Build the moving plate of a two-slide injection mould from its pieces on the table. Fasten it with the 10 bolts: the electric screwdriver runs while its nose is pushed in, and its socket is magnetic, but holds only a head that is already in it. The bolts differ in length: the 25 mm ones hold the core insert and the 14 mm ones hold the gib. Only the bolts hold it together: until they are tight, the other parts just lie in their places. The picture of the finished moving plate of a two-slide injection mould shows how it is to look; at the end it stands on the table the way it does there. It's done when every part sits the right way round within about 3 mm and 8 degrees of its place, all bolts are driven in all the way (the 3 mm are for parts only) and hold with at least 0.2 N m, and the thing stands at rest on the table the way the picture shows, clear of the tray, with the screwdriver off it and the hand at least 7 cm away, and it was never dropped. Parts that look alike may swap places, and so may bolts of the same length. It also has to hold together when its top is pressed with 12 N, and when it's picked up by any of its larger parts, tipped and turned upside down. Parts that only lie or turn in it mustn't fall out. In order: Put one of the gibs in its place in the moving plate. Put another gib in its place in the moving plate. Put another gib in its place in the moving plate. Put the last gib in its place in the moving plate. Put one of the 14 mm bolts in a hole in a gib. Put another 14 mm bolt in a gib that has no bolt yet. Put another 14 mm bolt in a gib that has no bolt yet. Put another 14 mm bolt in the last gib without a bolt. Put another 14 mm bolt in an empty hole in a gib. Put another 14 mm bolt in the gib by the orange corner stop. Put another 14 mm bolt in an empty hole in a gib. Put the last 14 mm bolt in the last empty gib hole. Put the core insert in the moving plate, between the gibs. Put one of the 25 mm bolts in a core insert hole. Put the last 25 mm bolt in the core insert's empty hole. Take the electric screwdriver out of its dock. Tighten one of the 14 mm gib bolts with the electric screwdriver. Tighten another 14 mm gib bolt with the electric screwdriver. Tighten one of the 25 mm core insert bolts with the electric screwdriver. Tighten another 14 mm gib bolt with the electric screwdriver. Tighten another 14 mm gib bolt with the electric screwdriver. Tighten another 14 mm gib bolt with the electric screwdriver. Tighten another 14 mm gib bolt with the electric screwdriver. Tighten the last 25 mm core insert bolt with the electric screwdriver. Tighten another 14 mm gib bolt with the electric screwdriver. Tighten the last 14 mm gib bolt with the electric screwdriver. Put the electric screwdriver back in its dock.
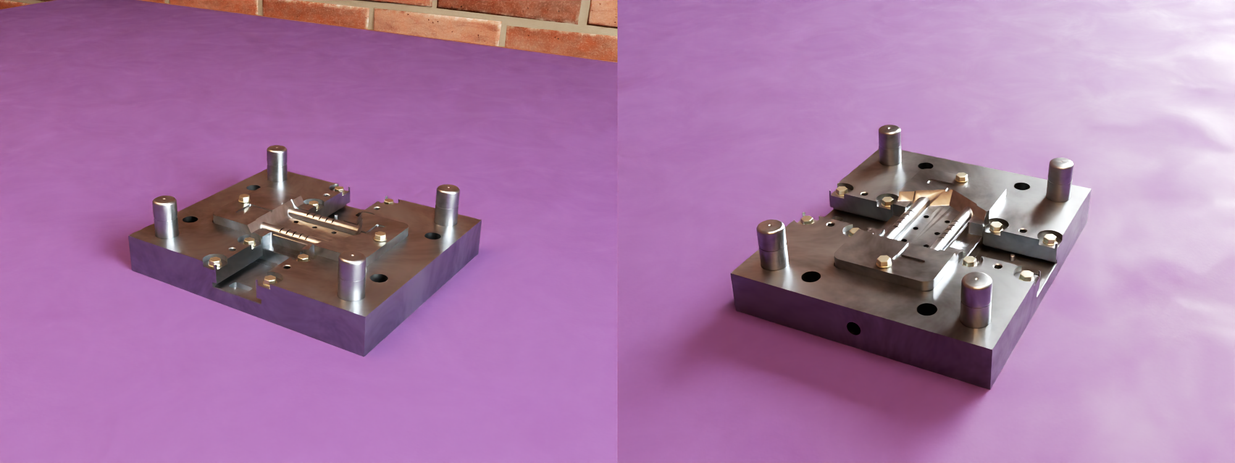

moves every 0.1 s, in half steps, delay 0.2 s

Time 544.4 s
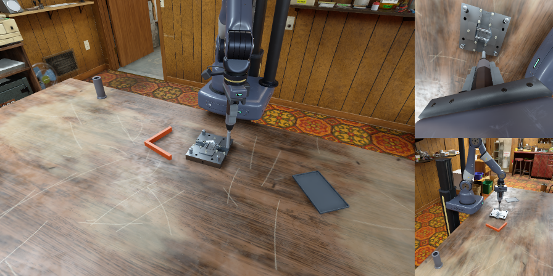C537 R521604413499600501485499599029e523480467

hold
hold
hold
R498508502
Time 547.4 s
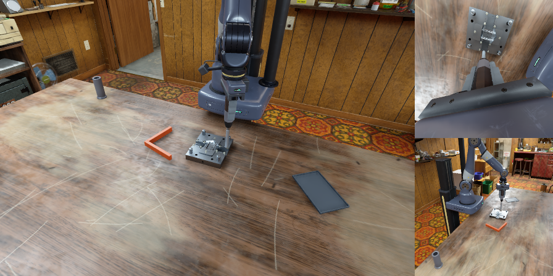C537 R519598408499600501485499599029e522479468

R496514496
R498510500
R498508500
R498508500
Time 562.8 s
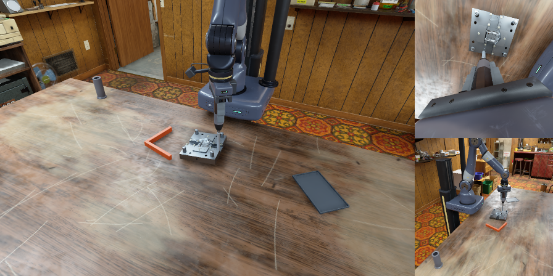C537 R511599407502600499485501599029e519480466

hold
hold
hold
hold
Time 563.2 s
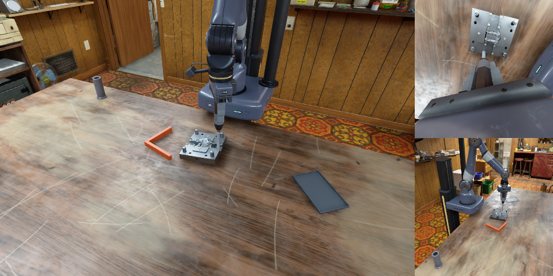C537 R511599407502600499485501599029e519480466

hold
hold
hold
hold
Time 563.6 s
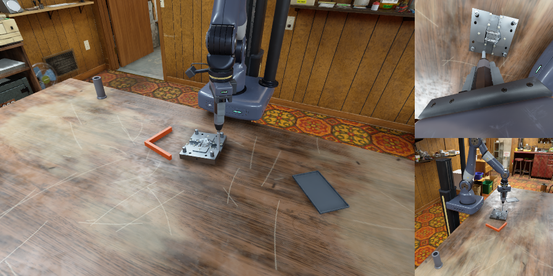C537 R511599407502600499485501599029e519480466

hold
hold
hold
hold
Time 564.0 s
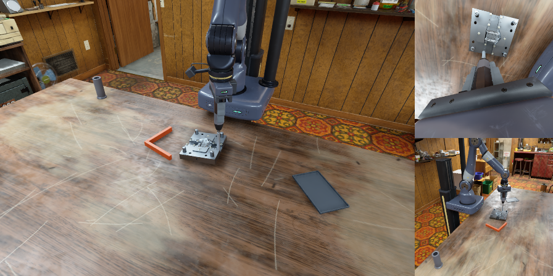C537 R511599407502600499485501599029e519480466

hold
hold
hold
hold
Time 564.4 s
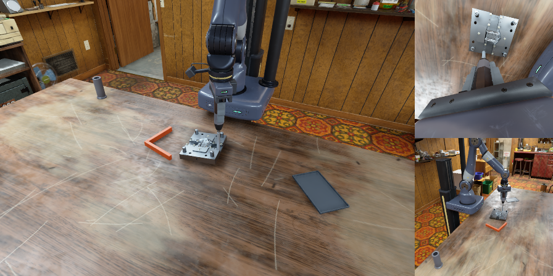C537 R511599407502600499485501599029e519480466

hold
hold
hold
hold
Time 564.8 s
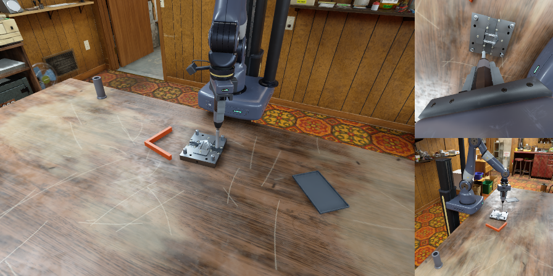C537 R510598407499600501485499599029e520480467

hold
hold
hold
hold
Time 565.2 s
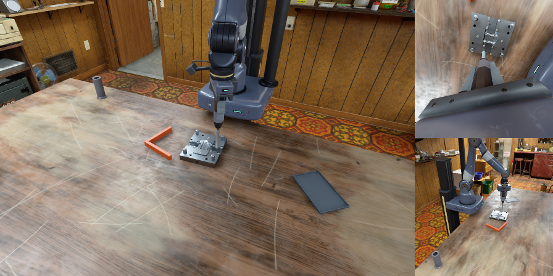C537 R510598407499600501485499599029e520480467

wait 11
R498496502
R496492502
R492488504500500502500
R486488507500500504500
R478490511502500504500
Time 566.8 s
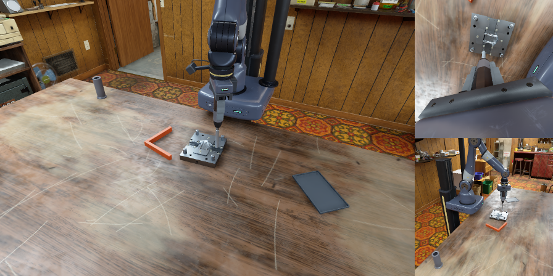C537 R510597408499600501485499599029e520480467

R476494511502500504500
R480498509
R484500507502500502500
hold
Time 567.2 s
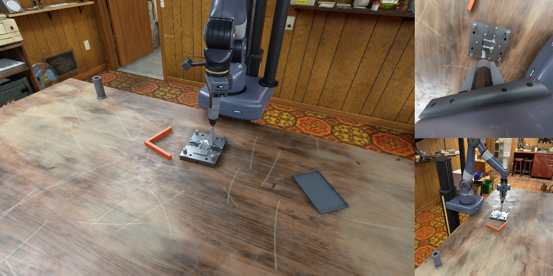C537 R506596409496600502485498599029e519479469

hold
hold
hold
hold
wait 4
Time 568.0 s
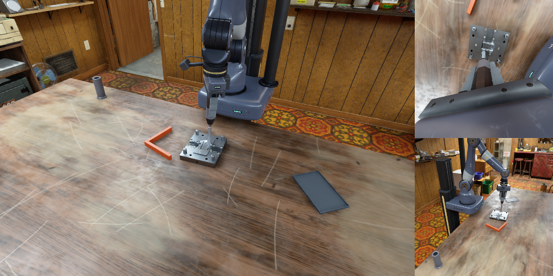C537 R504596410496600503485497599029e519479469

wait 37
R500496502
R500494502
R500494500498500498500
R500494498
R502498498498500498500
R502504498496500496500
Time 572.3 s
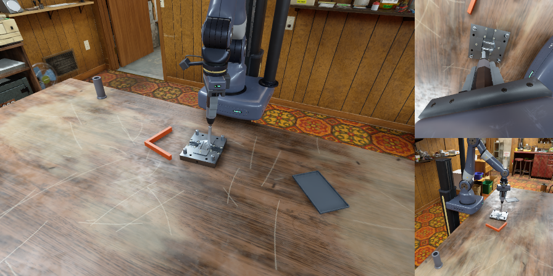C537 R504595410497600502485498599029e519479469

R500510498496500496500
R500510498498500496500
R500506500
hold
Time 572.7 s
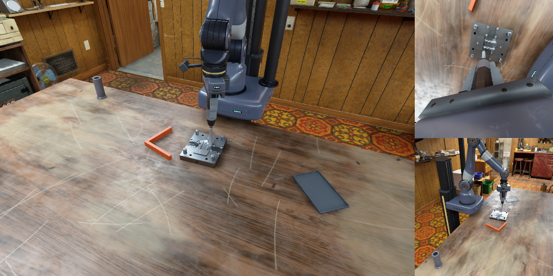C537 R505597409499600500485500599029e519479469

hold
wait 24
R500504502
R500510502
R500512500
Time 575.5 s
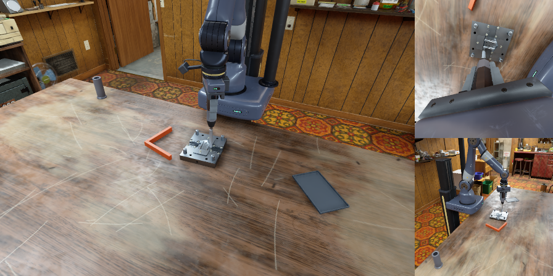C537 R505598409500600500485500599029e518480468

R500514500
R500512502
R500508502
R500508502
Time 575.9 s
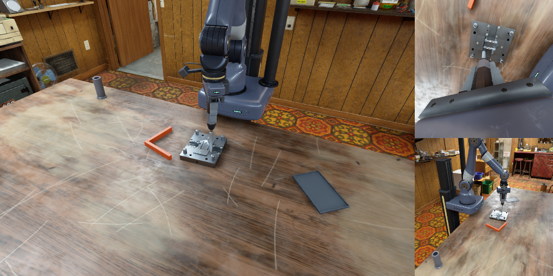C537 R505601409500600500485500599029e518480466

R498512502
R498510502
R498510502
hold
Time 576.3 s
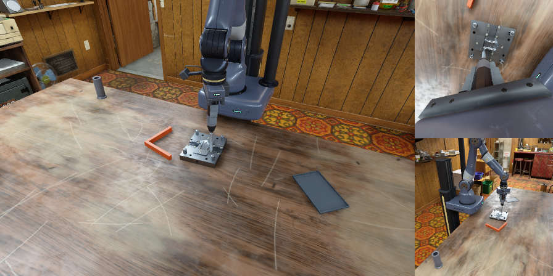C537 R505602409500600499485501599029e517481464

hold
R498506502
hold
hold
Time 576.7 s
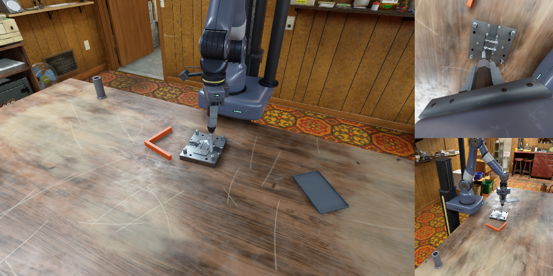C537 R505603409500600499485501599029e517481464

R500506504
hold
hold
R498506502
